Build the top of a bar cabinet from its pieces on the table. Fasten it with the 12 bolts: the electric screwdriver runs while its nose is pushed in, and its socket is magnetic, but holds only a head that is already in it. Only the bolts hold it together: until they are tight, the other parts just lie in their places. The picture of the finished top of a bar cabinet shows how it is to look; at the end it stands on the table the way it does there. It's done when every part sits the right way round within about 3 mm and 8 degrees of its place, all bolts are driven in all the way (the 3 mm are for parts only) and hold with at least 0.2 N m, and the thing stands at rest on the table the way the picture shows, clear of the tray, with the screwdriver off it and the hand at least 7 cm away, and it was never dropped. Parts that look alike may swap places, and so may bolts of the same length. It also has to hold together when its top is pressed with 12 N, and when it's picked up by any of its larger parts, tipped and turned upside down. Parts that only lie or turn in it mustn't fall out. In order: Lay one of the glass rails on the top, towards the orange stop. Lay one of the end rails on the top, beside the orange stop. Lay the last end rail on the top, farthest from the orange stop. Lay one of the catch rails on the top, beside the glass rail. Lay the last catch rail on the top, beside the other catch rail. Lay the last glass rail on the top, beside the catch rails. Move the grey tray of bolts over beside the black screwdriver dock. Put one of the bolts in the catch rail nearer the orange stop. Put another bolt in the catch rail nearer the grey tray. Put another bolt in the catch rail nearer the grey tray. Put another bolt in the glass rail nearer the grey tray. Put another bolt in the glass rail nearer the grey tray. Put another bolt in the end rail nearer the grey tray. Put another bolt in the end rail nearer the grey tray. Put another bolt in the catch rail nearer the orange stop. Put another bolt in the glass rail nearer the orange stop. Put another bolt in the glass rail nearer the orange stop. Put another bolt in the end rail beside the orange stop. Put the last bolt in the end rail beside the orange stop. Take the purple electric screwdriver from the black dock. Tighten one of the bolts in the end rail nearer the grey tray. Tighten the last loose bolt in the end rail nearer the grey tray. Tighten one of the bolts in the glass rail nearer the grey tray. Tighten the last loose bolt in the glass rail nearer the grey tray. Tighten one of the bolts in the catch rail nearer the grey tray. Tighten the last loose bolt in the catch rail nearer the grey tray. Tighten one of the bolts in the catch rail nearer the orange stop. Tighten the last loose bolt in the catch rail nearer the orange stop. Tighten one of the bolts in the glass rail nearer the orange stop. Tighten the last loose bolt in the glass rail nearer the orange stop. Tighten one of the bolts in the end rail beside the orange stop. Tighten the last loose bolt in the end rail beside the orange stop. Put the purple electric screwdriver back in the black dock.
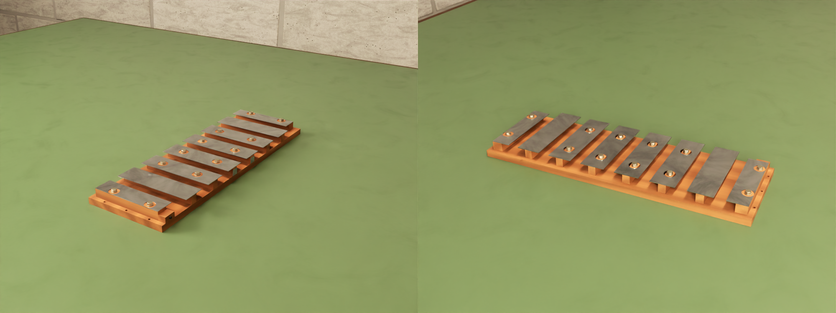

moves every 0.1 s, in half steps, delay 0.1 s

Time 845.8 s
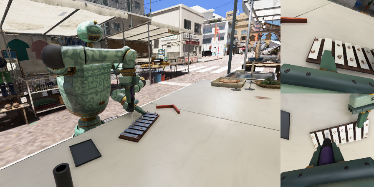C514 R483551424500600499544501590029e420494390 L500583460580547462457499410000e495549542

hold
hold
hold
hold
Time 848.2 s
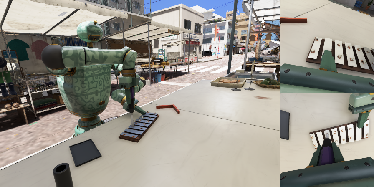C514 R483552424499600500544501590029e420494390 L500583460580547462457499410000e495549542

hold
hold
hold
hold
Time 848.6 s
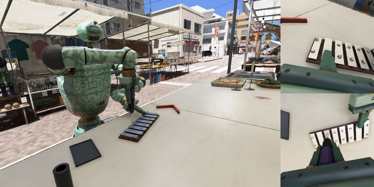C514 R483552424499600500544501590029e420494390 L500583460580547462457499410000e495549542

hold
R502510499
hold
hold
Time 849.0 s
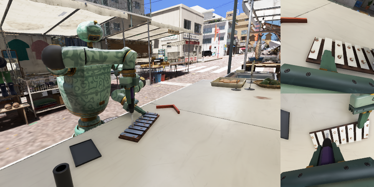C514 R483552424499600499543501590029e420494390 L500583460580547462457499410000e495549542

hold
hold
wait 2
R502510499
hold
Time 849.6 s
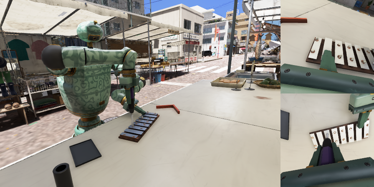C514 R483553424499600500544501590029e420494390 L500583460580547462457499410000e495549542

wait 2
Re496480501
R502508499
R502506499
R502504499500498500500
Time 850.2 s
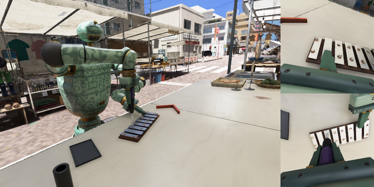C514 R483552424499600500544501590029e420491390 L500583460580547462457499410000e495549542

R501500497500496500500
R501494497500494500500
R502486499
R504478505500498500500
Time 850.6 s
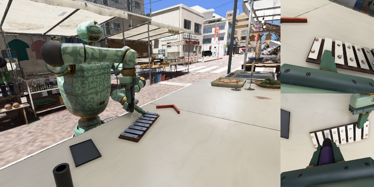C514 R483552424500600500541500591029e420491390 L500583460580547462457499410000e495549542

R511478511
R519486521500502500500
R526496528500506500500
R527500530500506500500
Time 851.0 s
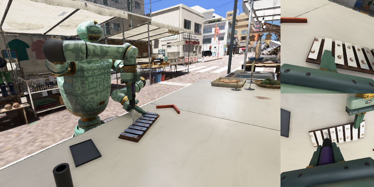C514 R485548426500600500541500591029e422488392 L500583460580547462457499410000e495549542

R520502524500504500500
R514502514
hold
hold
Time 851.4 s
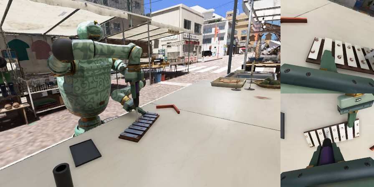C514 R490548432500600499544501590029e427488396 L500583460580547462457499410000e495549542

hold
hold
hold
hold
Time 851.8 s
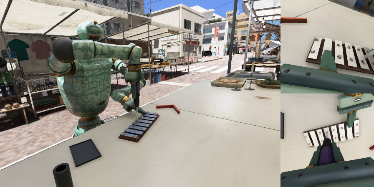C514 R490548432500600499544501590029e427488396 L500583460580547462457499410000e495549542

hold
hold
hold
hold
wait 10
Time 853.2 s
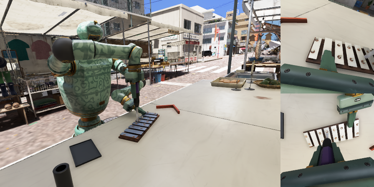C514 R490548432500600499544501590029e427488396 L500583460580547462457499410000e495549542

hold
hold
R500500500
R496500501
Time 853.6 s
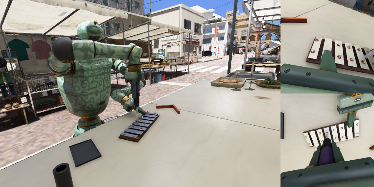C514 R490548432500600499544501590029e427488396 L500583460580547462457499410000e495549542

R493500503
R491500504
R493500505
R495500504
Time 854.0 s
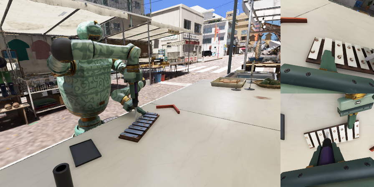C514 R488548433500600499544501590029e426487395 L500583460580547462457499410000e495549542

hold
hold
R502498499
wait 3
R502502499
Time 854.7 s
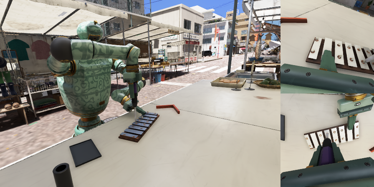C514 R487548433500600499544501590029e426487395 L500583460580547462457499410000e495549542

R502506499
R502508499
R502510499
R500510500
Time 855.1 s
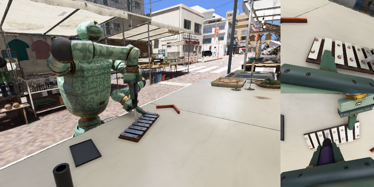C514 R487549433500600499544501590029e426488395 L500583460580547462457499410000e495549542

R500512500
R502510499
R502506499
R504506499
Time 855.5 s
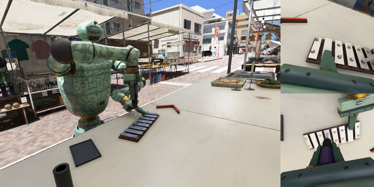C514 R487550433500600499544501590029e426489395 L500583460580547462457499410000e495549542

R503508497
R503508497
R504508499
R504508499
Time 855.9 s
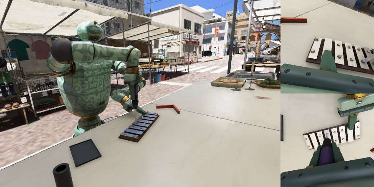C514 R488550433499600500544501590029e427489395 L500583460580547462457499410000e495549542

hold
R502508499
hold
R502508499
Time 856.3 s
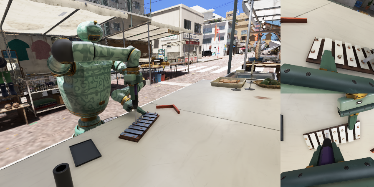C514 R488551433499600499544501590029e427489395 L500583460580547462457499410000e495549542

hold
R502510499
hold
hold
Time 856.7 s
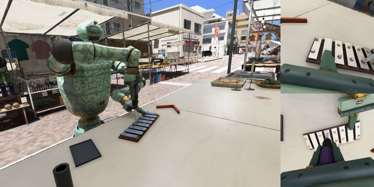C514 R488551433500600499544501590029e427489395 L500583460580547462457499410000e495549542

hold
hold
R501508497
hold
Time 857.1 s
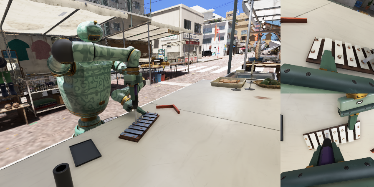C514 R488551433500600499544501590029e427489395 L500583460580547462457499410000e495549542

hold
R502510499
hold
hold
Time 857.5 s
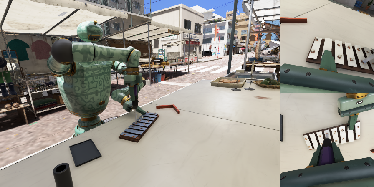C514 R488551433500600499544501590029e427489395 L500583460580547462457499410000e495549542

hold
hold
hold
hold
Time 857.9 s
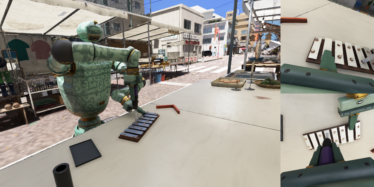C514 R488551433500600499544501590029e427489395 L500583460580547462457499410000e495549542

hold
hold
R502510499
hold
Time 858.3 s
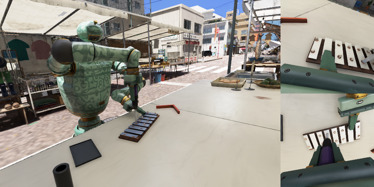C514 R488551433500600499544501590029e427489395 L500583460580547462457499410000e495549542

hold
R501508497502500499500
hold
hold
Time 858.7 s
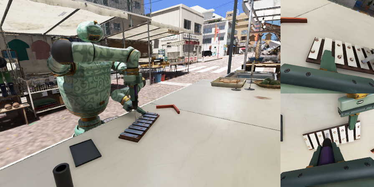C514 R487552433500600500544500590029e427489395 L500583460580547462457499410000e495549542

R502510499
hold
hold
hold
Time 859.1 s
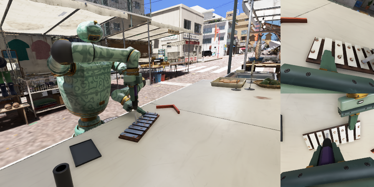C514 R487552433500600500544500590029e426490395 L500583460580547462457499410000e495549542

hold
hold
hold
R502510499
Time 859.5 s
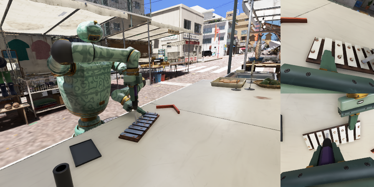C514 R487552433500600500544500590029e426490395 L500583460580547462457499410000e495549542

hold
hold
hold
hold
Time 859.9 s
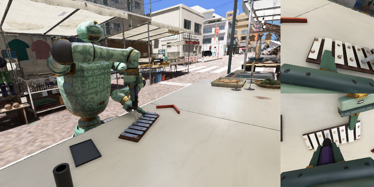C514 R487552433500600500544500590029e426490395 L500583460580547462457499410000e495549542

hold
hold
R502510499
hold
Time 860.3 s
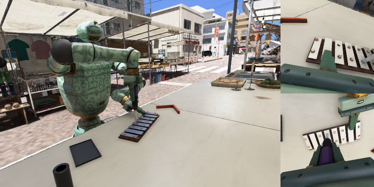C514 R487552433500600500544500590029e426490395 L500583460580547462457499410000e495549542

hold
hold
hold
hold
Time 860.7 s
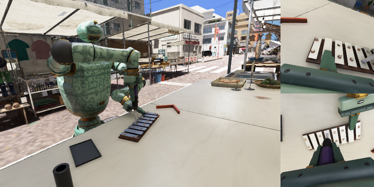C514 R487552433500600500544500590029e427490395 L500583460580547462457499410000e495549542

R502510499
hold
hold
hold
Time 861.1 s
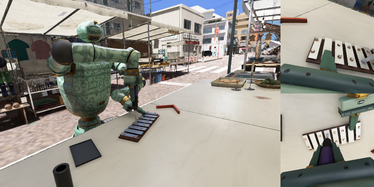C514 R487552433500600500544500590029e427490395 L500583460580547462457499410000e495549542

hold
hold
hold
hold
hold
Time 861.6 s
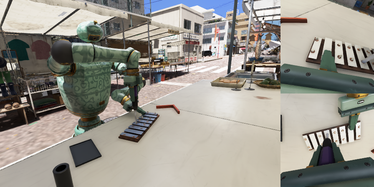C514 R487552433500600500544500590029e427490395 L500583460580547462457499410000e495549542

hold
Re501490504
R502508499
R502506499500498500500
